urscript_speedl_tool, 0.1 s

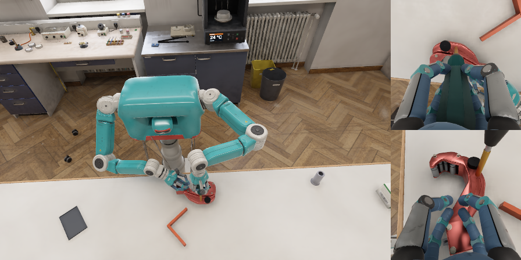R -89 1108 590, 80 56 -20, -55 57 -61, 16, tips 0 -15 123, 15 0 123, 0 14 122, -15 0 123. L -14 981 520, 2 100 -1, -58 1 -81, 24, tips 0 19 122, 18 0 123, 0 -18 122, -19 0 122. Base. Camera 1930, -3 74 67, 100 4 0

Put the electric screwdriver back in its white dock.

speedl(in_tool([0.000, 0.000, 0.000, 0.00, 0.00, 0.00]), a=5) # right
rq_move(200) # right
set_thumb([0.000, 0.000, 0.000]) # right
set_index([0.000, 0.000, 0.000]) # right
set_middle([0.000, 0.000, 0.000]) # right
set_ring([0.000, 0.000, 0.000]) # right
speedl(in_tool([0.003, -0.007, -0.049, 0.00, 0.00, 0.00]), a=5) # left
rq_move(238) # left
set_thumb([-0.010, -0.018, -0.019]) # left
set_index([0.000, 0.000, 0.000]) # left
set_middle([0.000, 0.000, 0.000]) # left
set_ring([0.000, 0.000, -0.010]) # left
set_base([0.000, 0.000, 0.00])
